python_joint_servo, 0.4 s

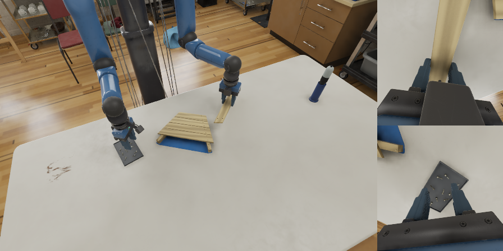R joints 1 1 100 0 -101 125, 439 -220 89, -1 0 -100, 81 -59 -1, 44. L joints 16 -6 104 0 -98 -64, 384 302 70, 0 0 -100, -74 -67 0, 38. Torso joints 749. Base. Camera 1055 -150 832, -61 21 -76, 38 92 -6
right.servo_j([0.015, 0.011, 1.743, 0.003, -1.761, 2.189])
right.gripper.move(0.044)
left.servo_j([0.273, -0.113, 1.818, -0.005, -1.705, -1.111])
left.gripper.move(0.038)
torso.move(0.749)
base.move(0.000, 0.000, 0.000)

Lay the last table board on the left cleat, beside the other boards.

left.servo_j([0.027, -0.058, 1.761, 0.000, -1.698, -0.403])
left.gripper.move(0.000)
